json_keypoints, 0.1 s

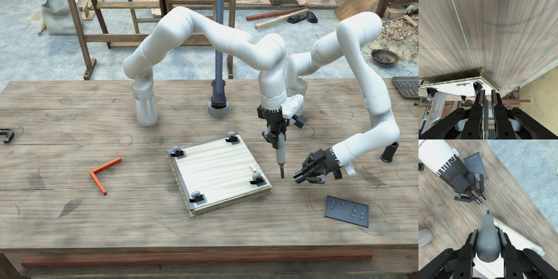R 508 171 1054, 2 23 -97, 78 -61 -13, 34. L 512 271 875, 1 -73 -69, 100 1 0, 11. Camera 1311 -56 1812, -73 1 -69, 1 100 0
{"right": {"points": [505.7, 144.1, 1170.6, 486.5, 187.9, 1057.2, 529.2, 154.9, 1050.3]}, "left": {"points": [511.3, 358.5, 957.4, 527.5, 271.2, 875.2, 496.5, 271.0, 875.1]}}

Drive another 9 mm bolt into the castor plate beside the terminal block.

{"right": {"points": [500.0, 136.6, 1172.7, 487.1, 168.3, 1055.5, 520.0, 138.5, 1052.3]}, "left": {"points": [521.7, 387.6, 974.1, 536.9, 305.7, 886.5, 507.9, 305.0, 886.9]}}
